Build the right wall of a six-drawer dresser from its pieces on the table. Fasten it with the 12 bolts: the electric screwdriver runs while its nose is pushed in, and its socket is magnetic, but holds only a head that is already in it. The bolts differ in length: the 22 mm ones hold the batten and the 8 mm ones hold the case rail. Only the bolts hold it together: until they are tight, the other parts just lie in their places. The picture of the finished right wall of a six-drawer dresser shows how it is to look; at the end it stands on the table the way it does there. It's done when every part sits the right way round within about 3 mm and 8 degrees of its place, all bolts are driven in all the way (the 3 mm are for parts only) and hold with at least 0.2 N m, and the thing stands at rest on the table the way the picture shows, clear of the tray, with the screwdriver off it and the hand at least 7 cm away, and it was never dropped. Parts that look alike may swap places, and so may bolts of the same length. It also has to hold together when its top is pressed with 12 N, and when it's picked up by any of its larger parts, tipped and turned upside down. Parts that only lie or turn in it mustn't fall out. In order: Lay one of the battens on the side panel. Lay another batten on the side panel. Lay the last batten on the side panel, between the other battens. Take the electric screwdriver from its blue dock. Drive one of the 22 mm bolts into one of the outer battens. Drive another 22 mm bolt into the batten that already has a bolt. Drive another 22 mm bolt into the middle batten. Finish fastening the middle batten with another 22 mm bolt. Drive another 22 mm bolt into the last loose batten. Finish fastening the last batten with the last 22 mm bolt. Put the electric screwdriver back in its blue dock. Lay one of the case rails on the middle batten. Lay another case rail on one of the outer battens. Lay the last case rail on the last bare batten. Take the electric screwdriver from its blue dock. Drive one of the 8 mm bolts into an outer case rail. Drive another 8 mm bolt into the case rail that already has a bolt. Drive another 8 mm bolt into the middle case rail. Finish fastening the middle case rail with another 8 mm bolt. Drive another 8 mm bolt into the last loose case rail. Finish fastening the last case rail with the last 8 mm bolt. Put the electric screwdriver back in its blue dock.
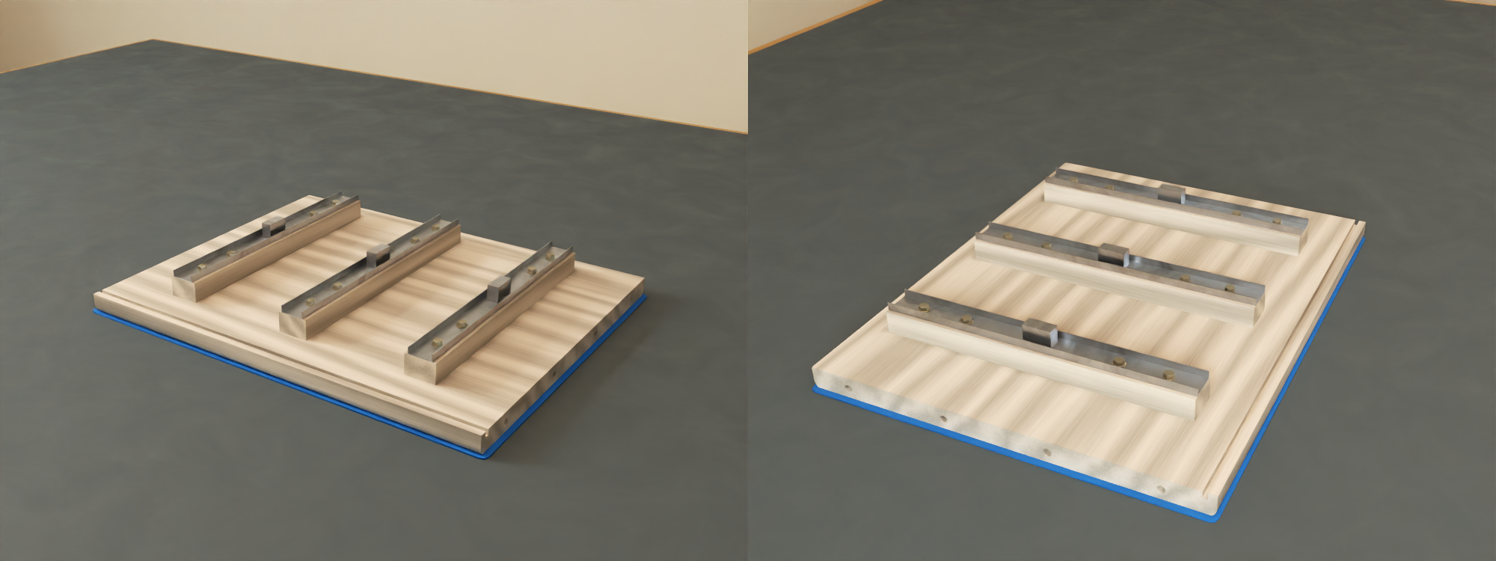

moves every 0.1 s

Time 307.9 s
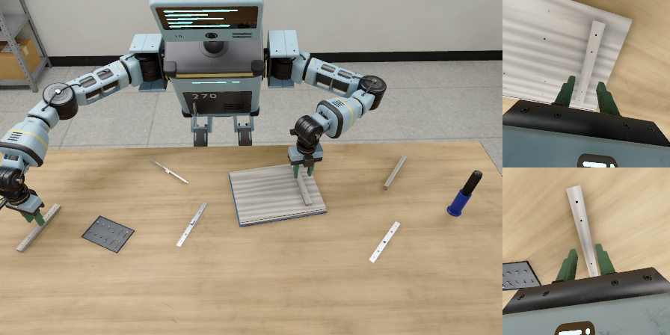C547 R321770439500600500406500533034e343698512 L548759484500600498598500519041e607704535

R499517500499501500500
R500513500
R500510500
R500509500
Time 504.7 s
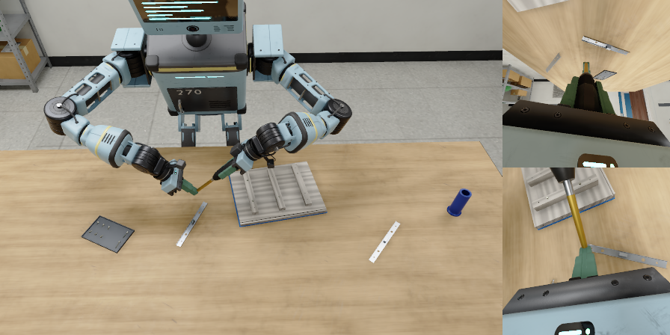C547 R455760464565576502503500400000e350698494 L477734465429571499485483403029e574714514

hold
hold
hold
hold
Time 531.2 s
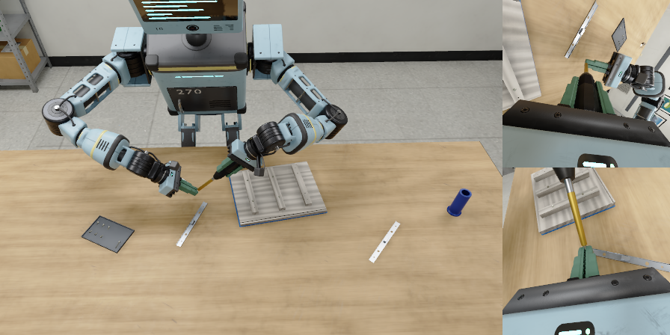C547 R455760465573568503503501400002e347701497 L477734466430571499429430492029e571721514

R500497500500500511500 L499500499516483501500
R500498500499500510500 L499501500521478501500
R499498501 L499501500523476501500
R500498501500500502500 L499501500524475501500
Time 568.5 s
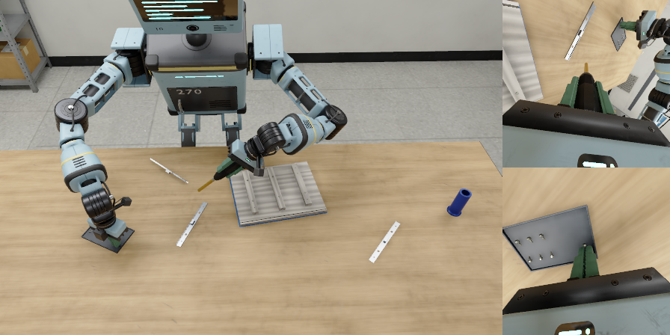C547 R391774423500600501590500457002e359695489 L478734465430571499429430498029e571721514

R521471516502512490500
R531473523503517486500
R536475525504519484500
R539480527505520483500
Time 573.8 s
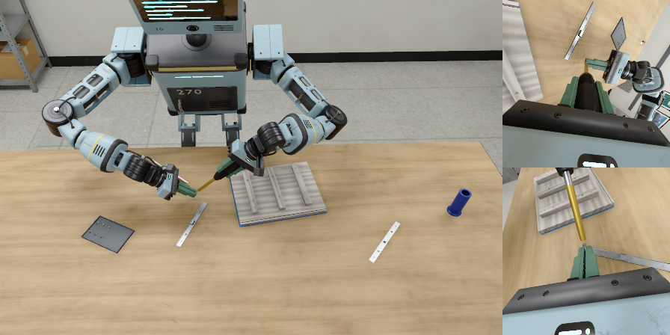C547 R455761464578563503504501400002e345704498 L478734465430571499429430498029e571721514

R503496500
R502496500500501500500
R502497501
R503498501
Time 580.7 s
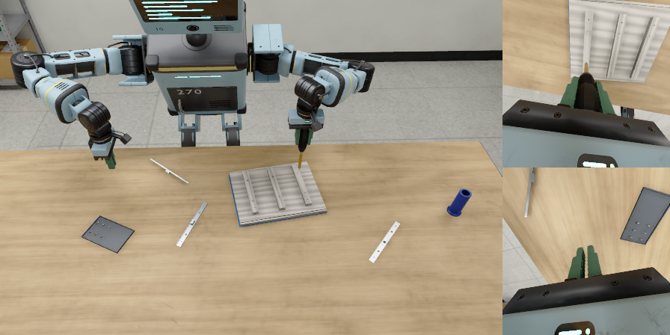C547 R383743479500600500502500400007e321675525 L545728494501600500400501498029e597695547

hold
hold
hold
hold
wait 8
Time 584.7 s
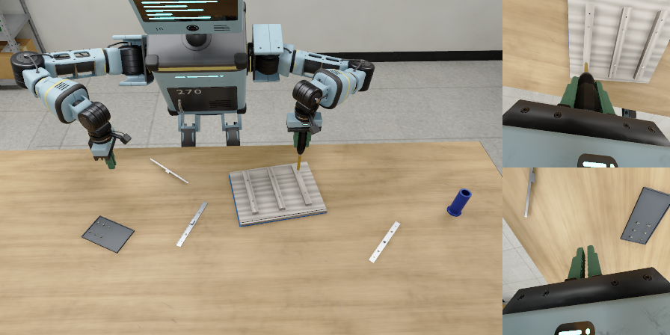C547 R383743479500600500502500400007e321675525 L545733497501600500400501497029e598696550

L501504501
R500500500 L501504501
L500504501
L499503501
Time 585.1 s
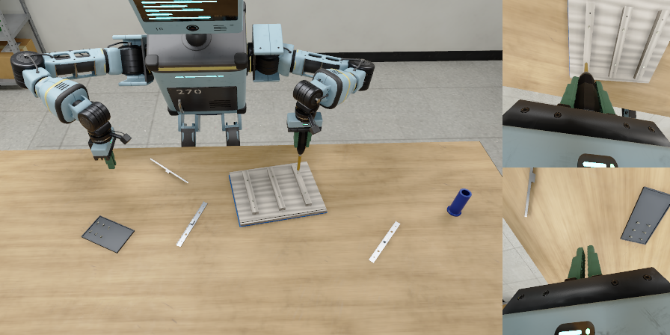C547 R383743479500600500502500400007e321675525 L545734497501600500400501497029e598696551

hold
L499500500
L499499499
L499499498
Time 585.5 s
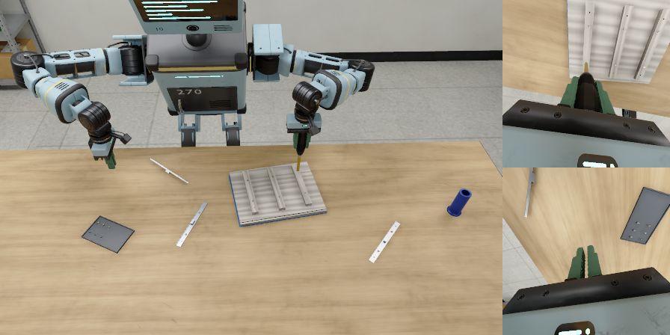C547 R383743479500600500502500400007e321675525 L545734497501600500400501497029e598696550

L500499498
L502500499
hold
L501499501
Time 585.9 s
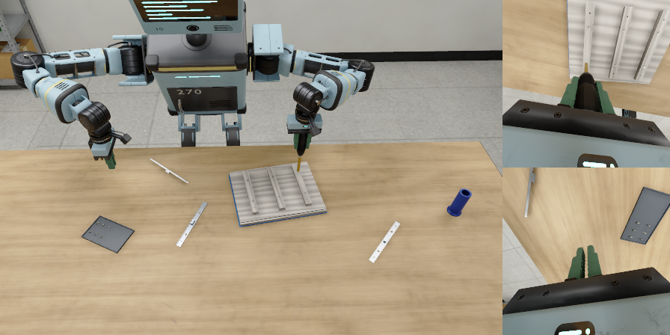C547 R383743479500600500502500400007e321675525 L545735497501600501400501497029e598696550

L500499502
L500499502
L499499501
L499499500
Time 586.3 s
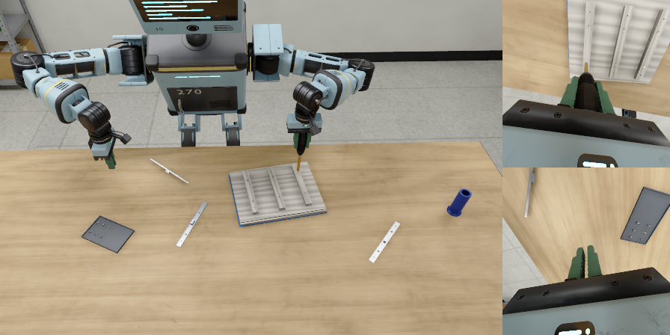C547 R383743479500600500502500400007e321675525 L545735497501600500400501497029e598696551

hold
hold
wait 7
L500501500
L500503500
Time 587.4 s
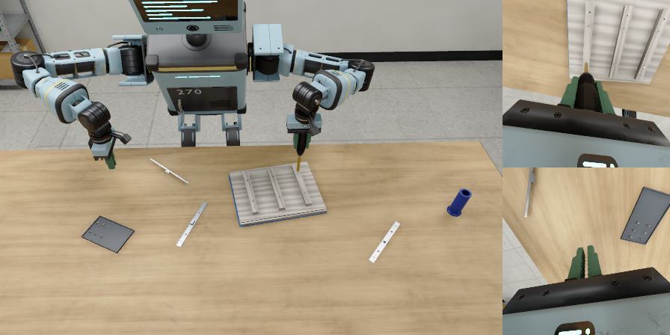C547 R383743479500600500502500400007e321675525 L545735497501600500400501497029e598696550

L500504500
L500504500
L500503500
L500503500
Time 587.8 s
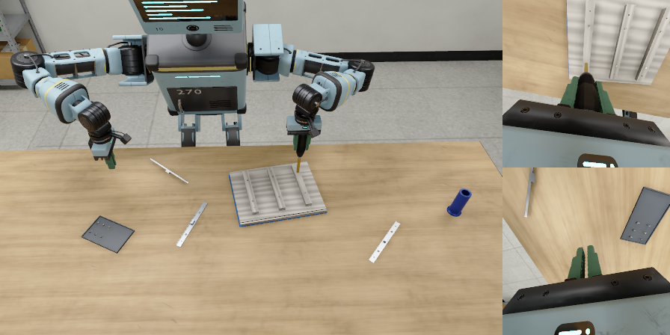C547 R383743479500600500502500400007e321675525 L545737497501600500400501497029e598697551

L500504500
hold
hold
hold
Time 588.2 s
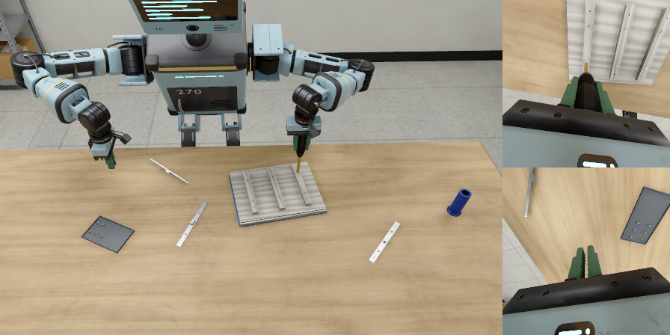C547 R383743479500600500502500400007e321675525 L545737497501600500400501497029e598697551

hold
L500503500
hold
hold
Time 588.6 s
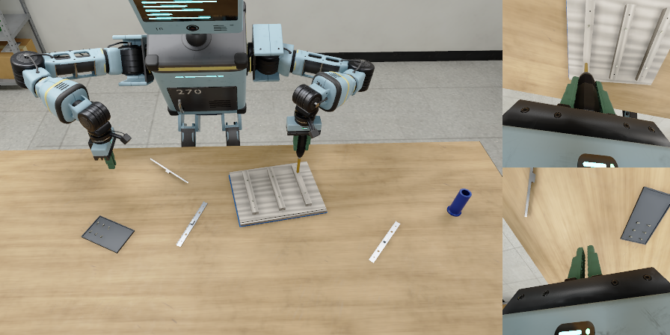C547 R383743479500600500502500400007e321675525 L545737497501600500400501497029e598697551

L500503500
hold
L500503500
hold
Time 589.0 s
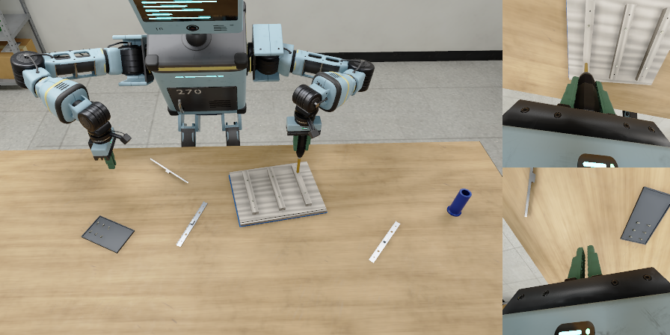C547 R383743479500600500502500400007e321675525 L545737497501600500400501497029e598697551

hold
hold
L500503500e498517498
hold
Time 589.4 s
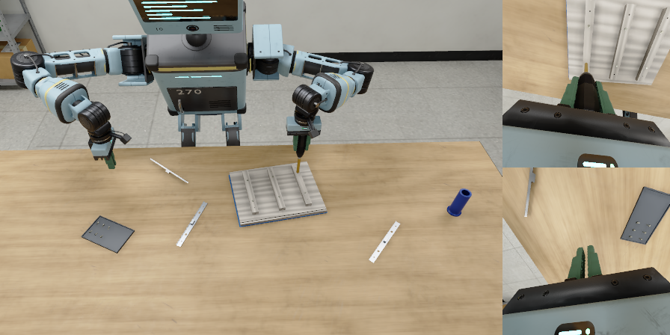C547 R383743479500600500502500400007e321675525 L545738497501600500400501497029e598699550

L500504500
hold
hold
hold
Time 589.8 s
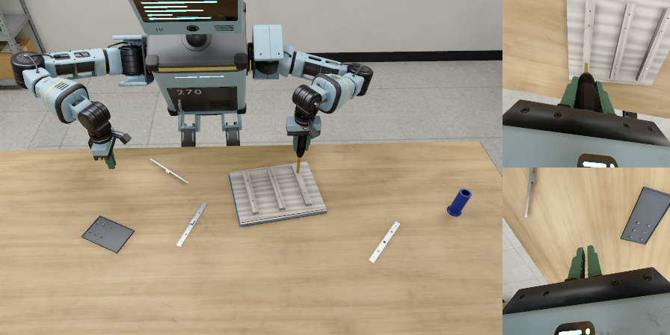C547 R383743479500600500502500400007e321675525 L545738497501600500400501497029e598701550

hold
hold
L500503500
hold
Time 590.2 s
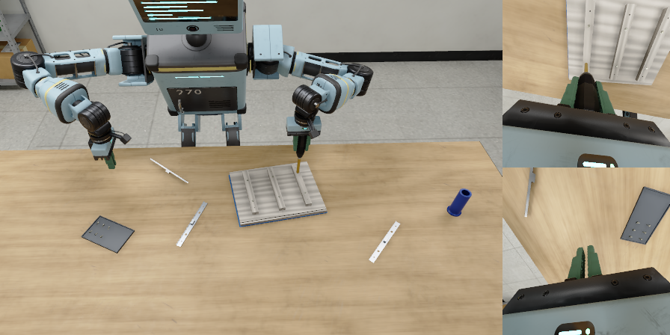C547 R383743479500600500502500400007e321675525 L545738497501600500400501497029e598701550

L500504500
hold
L500503500
hold
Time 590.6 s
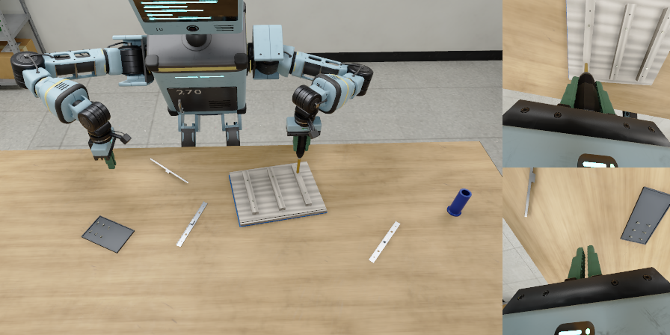C547 R383743479500600500502500400007e321675525 L545738497501600500400501497029e598701550

hold
hold
L500504500
hold
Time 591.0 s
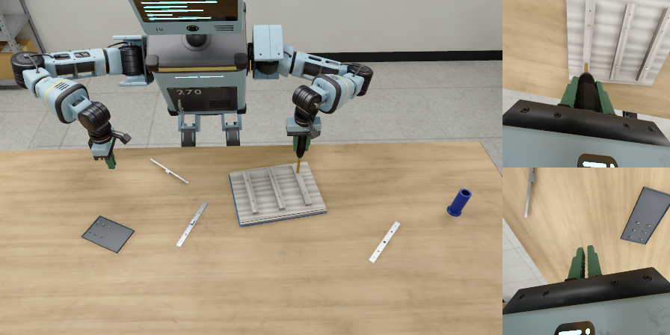C547 R383743479500600500502500400007e321675525 L545738497501600500400501497029e598701550

L500503500
hold
hold
hold
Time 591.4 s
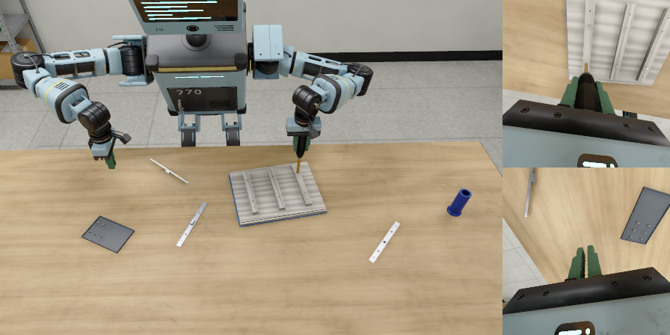C547 R383743479500600500502500400007e321675525 L545738497501600500400501497029e598701550

L500504500
hold
hold
hold
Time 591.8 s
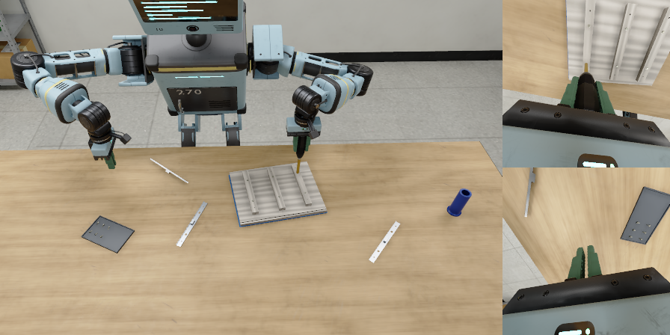C547 R383743479500600500502500400007e321675525 L545738497501600500400501497029e598701550

hold
hold
hold
hold
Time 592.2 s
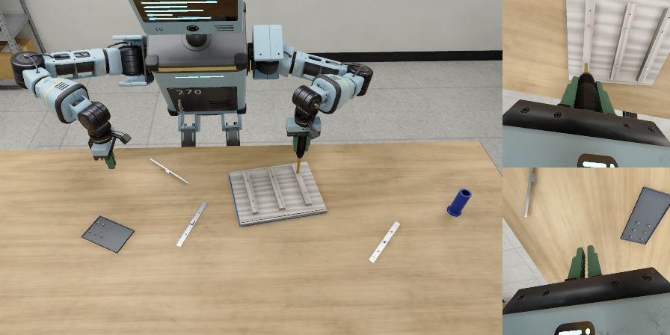C547 R383743479500600500502500400007e321675525 L545738497501600500400501497029e598701550

hold
L500504500
hold
L500503500
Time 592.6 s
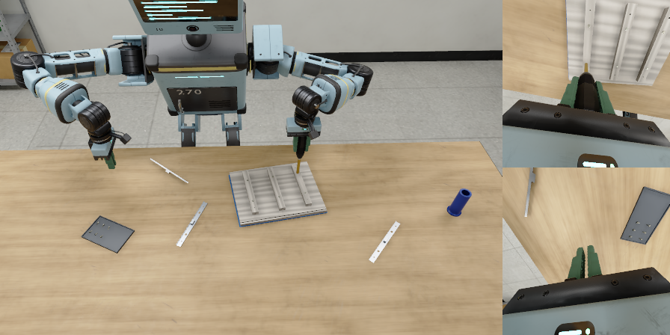C547 R383743479500600500502500400007e321675525 L545739497501600500400501497029e598701550

hold
L500503500
hold
hold
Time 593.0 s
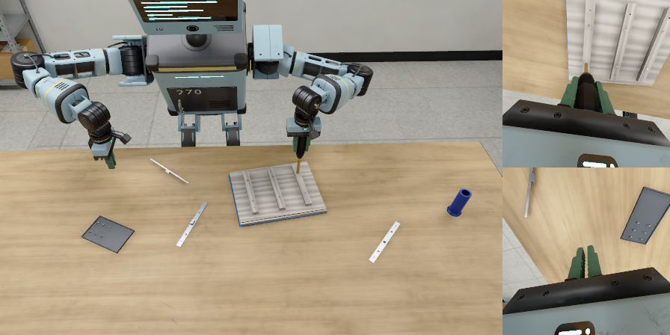C547 R383743479500600500502500400007e321675525 L545739497501600500400501497029e598701550

hold
L500504500
hold
hold
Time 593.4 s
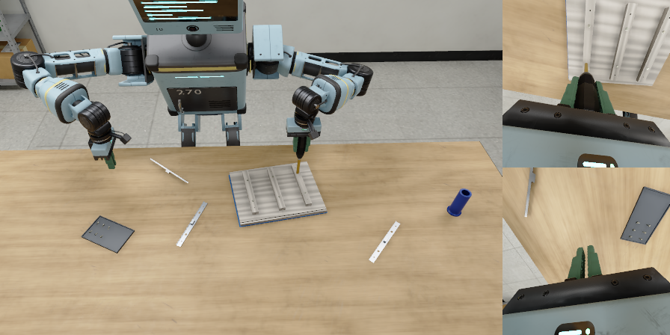C547 R383743479500600500502500400007e321675525 L545739497501600500400501497029e598701550

hold
hold
hold
hold
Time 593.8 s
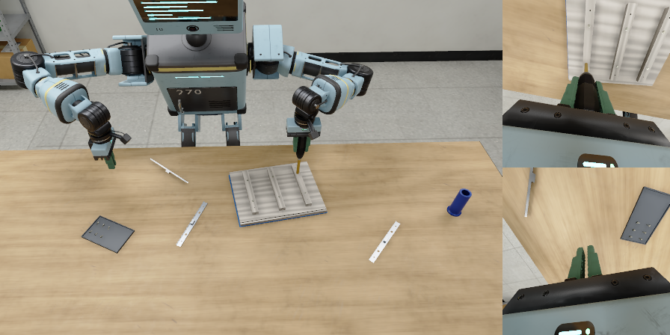C547 R383743479500600500502500400007e321675525 L545739497501600500400501497029e598701550

hold
L500504500
hold
L500503500
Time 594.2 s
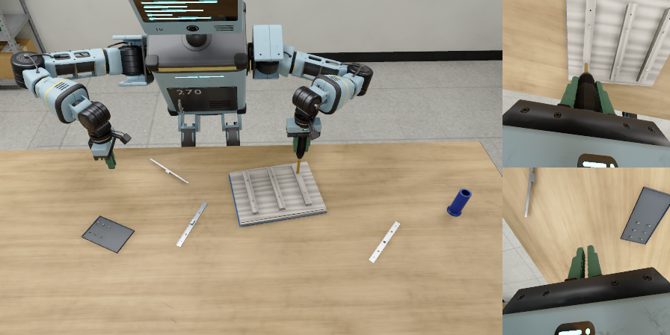C547 R383743479500600500502500400007e321675525 L545739497501600500400501497029e598701551

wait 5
L500504500
hold
L500503500
hold
hold
L500504500
hold
L500503500
hold
hold
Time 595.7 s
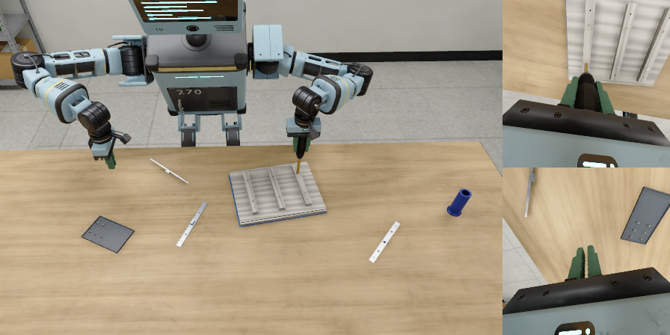C547 R383743479500600500502500400007e321675525 L545739497501600500400501497029e598701551

L500504500
hold
hold
L500503500
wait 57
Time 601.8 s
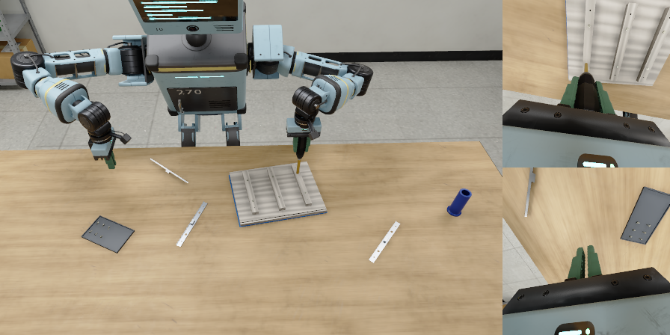C547 R383743479500600500502500400007e321675525 L545739497501600500400501497029e598701551

hold
hold
hold
hold
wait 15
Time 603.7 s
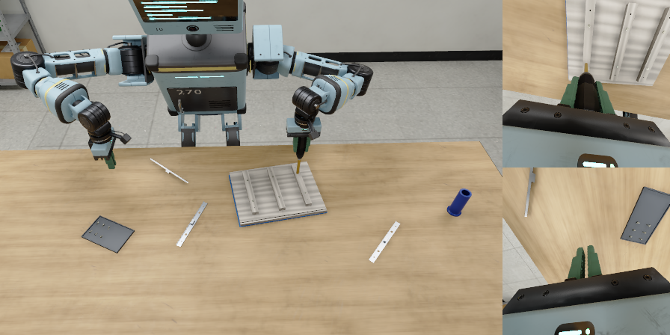C547 R383743479500600500502500400007e321675525 L545739497501600500400501497029e598701551

L500498499
L499490499
L499479499
L499466500
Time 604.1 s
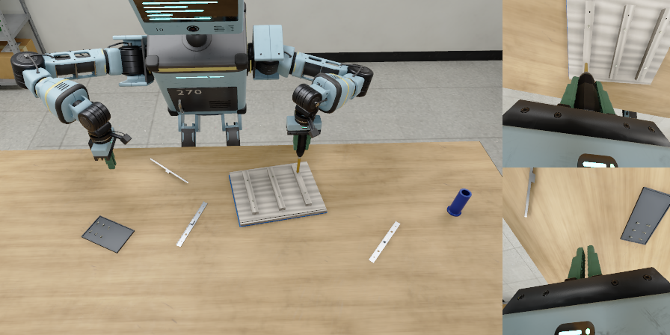C547 R383743479500600500502500400007e321675525 L545735497501600501400501497029e598701549

L499464501e498491490
L500468500
L501475499e499489494
Re499504500 L501482499
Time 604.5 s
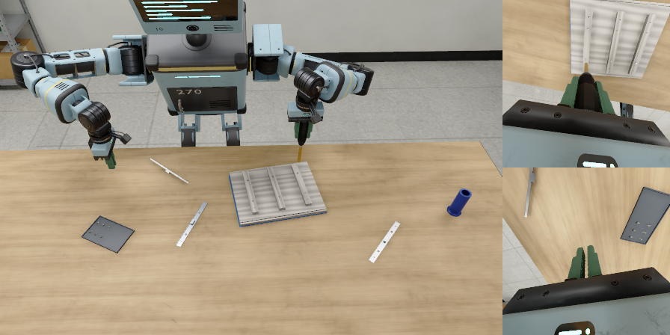C547 R383743479500600500502500400007e321675525 L545721497501600500400501497029e597697545

L501490500e500493499
L500496501
hold
hold
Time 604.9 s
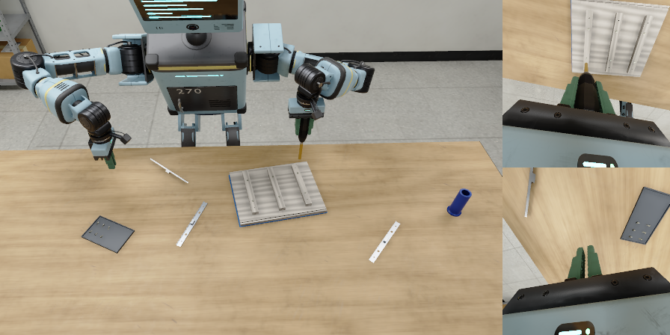C547 R383743479500600500502500400007e321676525 L545719497501600500400501497029e597695545

hold
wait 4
B500503500
B500507500
B500511500
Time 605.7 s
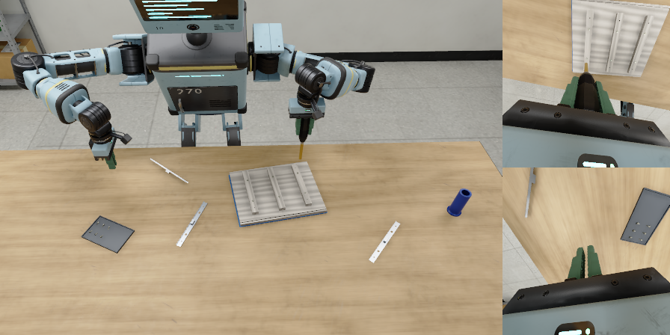C547 R384743479500600500502500400007e322676525 L546719497501600500400501497029e598695545

B500515500
B500519500
B500523500
B500526500
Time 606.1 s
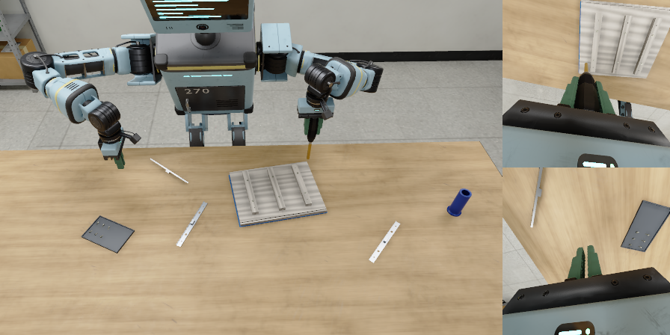C547 R392743479500600500502500400007e330676525 L554719497501600500400501497029e606695545

B501529499
B501532499
B500534500
B500536500
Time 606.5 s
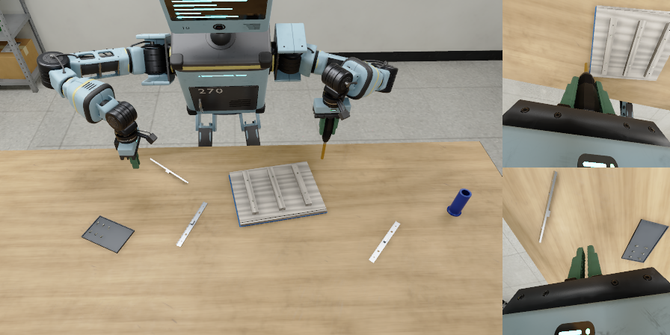C547 R405743480500600500501500400007e343676526 L567719497501600501400501498029e619695545

B500536500
B500537500
B500538500
B501539499
